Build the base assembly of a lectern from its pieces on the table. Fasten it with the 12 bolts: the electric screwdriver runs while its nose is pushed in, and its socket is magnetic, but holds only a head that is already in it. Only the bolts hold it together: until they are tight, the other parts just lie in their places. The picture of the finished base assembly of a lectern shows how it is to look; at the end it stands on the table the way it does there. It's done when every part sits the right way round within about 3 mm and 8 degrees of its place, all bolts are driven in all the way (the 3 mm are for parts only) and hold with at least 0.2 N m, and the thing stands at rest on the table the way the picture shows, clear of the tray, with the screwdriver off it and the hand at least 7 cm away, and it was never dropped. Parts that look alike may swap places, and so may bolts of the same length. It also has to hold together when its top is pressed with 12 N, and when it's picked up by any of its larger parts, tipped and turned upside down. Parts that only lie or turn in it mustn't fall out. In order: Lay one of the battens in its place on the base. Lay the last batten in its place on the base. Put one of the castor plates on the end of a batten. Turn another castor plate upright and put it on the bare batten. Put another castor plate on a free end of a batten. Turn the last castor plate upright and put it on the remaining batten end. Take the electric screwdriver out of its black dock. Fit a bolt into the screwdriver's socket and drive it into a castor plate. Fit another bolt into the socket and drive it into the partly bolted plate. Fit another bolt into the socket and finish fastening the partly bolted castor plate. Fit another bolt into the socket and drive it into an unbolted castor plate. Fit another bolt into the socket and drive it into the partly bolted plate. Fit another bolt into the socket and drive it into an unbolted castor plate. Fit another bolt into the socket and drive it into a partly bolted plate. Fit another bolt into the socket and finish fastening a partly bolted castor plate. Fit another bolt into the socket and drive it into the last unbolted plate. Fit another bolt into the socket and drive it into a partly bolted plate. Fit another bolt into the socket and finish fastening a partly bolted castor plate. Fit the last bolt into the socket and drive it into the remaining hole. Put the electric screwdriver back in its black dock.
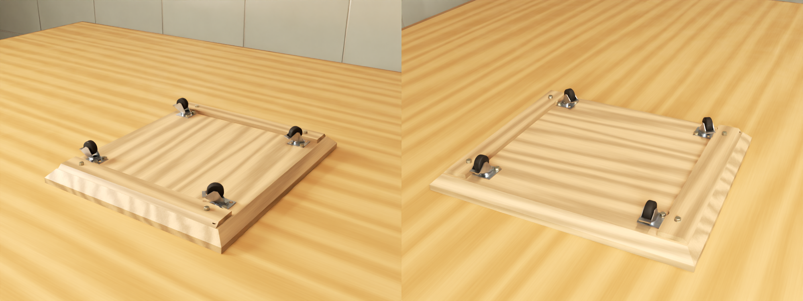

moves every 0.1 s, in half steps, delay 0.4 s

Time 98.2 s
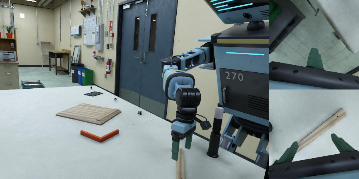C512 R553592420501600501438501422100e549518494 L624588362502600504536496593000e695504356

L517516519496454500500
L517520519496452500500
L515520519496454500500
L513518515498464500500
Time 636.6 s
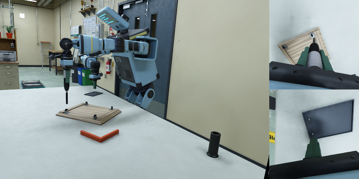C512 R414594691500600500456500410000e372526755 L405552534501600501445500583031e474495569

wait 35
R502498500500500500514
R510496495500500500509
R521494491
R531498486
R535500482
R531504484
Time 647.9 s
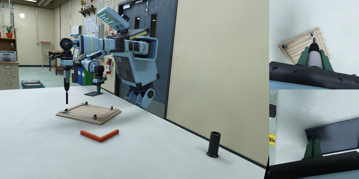C512 R424602687500600500457500410002e375534745 L405552535501600501445500583031e476494568

R493480408475512457500 L514480599
R492482396471514450500 L514480601
R491482388465516448500 L512482601
R491482386463516450500 L510482602e500484502
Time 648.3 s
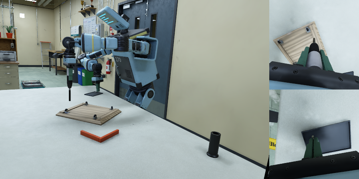C512 R424596678514599492453500412002e374532747 L407549549500600500445500583031e483491564

R489480388463516450500 L510484602
R487478391461516452500 L510484602
R486478393459516452500 L510482600
R486478395459516454500 L512478599e479480513
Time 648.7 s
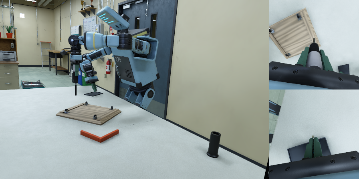C512 R422592655546583468444500417002e376536746 L409545571501600500445500583031e486488563

R486480403463516458500 L512482595
R489482417468514464500 L509488590
R490486436474510473500 L506492574
R494492460483506483500 L505498556
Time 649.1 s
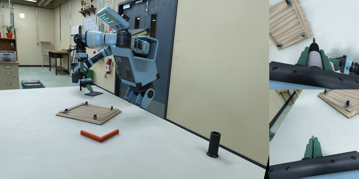C512 R419587632566549443435499424002e385550738 L411542593501600500444501583031e482485565

R497496480490504493500 L504502532
L503504514
L502504506
hold
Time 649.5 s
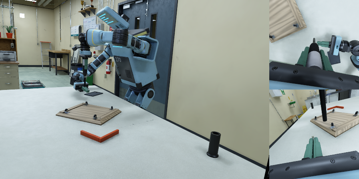C512 R416584616569519430428500430002e395558728 L413540611501600500444501583031e477483568

hold
R502500500
hold
hold
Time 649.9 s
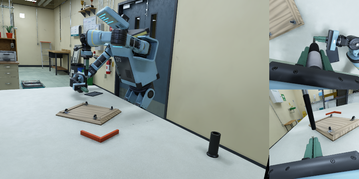C512 R416583614568516428428499431002e396559727 L414541614501600500444500583031e476483569

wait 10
L500498500
hold
hold
hold
L502500500
L508504502
L512508503
L510512503
L506514502
L502514500e502500500
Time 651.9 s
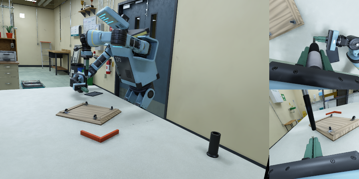C512 R416583614568516429428499431002e396559727 L414541614501600500444500583031e477484568

L500510500
L498508498
L500508498
L502502498
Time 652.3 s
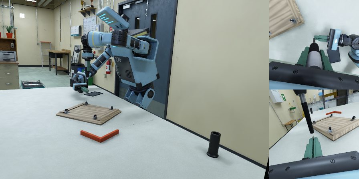C512 R416584614568516429428499431002e396559727 L416544614501600500444500583031e477485568

L506500502
L504502506
L498502506
L494502502
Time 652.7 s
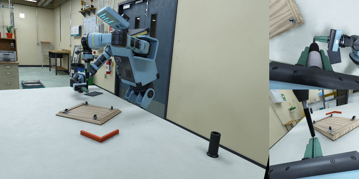C512 R416584614568516429428499431002e397559727 L416546614501600500444500583031e477485568

R500496500500500498500 L496502498
L500502498
L504502498
hold
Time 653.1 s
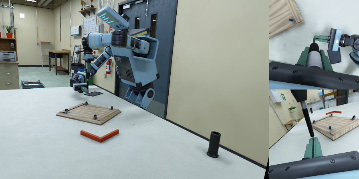C512 R416584614568517429428499431002e397559727 L416546615501600500445501583031e477485568

L502506500
L502514500
R500498500498500498500 L500518500
R500496498492500494500 L500514500
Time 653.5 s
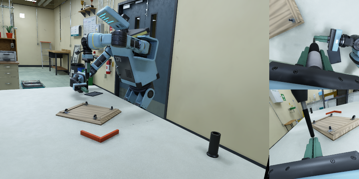C512 R416584614568517429428500431002e396558727 L416546614501600501444500583031e477486568

R500492498487500489500 L502510500
R500492500487500487500
R500494500487500489500
R500496498492500492500 L502504500
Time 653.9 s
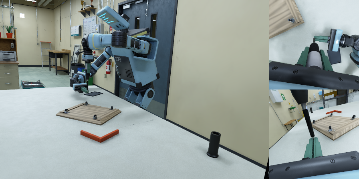C512 R416584614568516429428500431001e397559726 L416548615501600500444500583031e477486568

L500500500
hold
R500498502
L502502500
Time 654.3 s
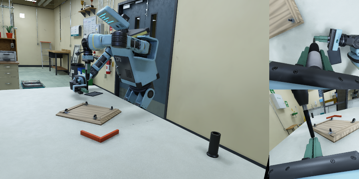C512 R416584614569505428428500431002e401562725 L416548615500600500445500583031e477487568

hold
hold
hold
hold
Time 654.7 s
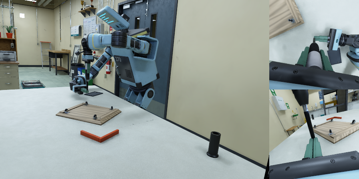C512 R416584614569504428428500431001e401562725 L416548615501600500445500583031e477486568

hold
hold
hold
hold
